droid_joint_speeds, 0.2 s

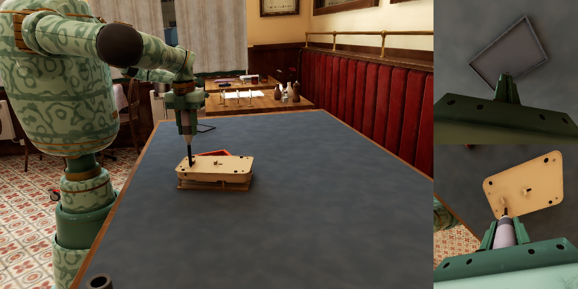R joints 87 42 -99 115 106 -93 32, 406 -162 184, 0 2 -100, 94 -34 0, 33. L joints 16 59 -22 79 87 -90 -156, 388 520 37, 0 0 -100, -7 -100 0, 2. Torso joints 374. Base. Camera 474 -1170 465, 2 95 -31, 100 -4 -6

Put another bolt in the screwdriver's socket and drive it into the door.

[0.00, 0.00, 0.00, 0.00, 0.00, 0.00, 0.00, 0.79, 0.00, 0.00, 0.00, 0.00, 0.00, 0.00, 0.00, 1.00, 0.000, 0.000, 0.000, 0.00]
